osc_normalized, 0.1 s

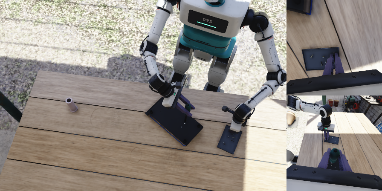R 555 79 238, -1 72 -70, 100 1 0, 31. L 472 318 15, 0 0 -100, -100 -2 0, 7. Base. Camera 1207 166 1661, -40 -22 -89, -41 91 -4

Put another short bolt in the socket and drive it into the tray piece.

[0.000, 0.000, 0.000, 0.000, 0.000, 0.000, 0.68, 0.000, 0.000, 0.000, 0.000, 0.000, 0.000, 1.00, 0.000, 0.000, 0.000]
